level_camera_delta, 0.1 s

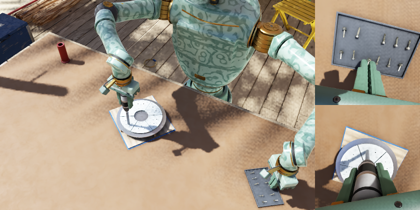R -124 801 723, 0 100 0, -87 1 50, 33. L 423 947 455, -2 100 0, -13 0 99, 2. Base. Camera 976, 0 75 66, 100 0 0

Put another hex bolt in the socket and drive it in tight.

R500505499500500500490 L482485516503504510503
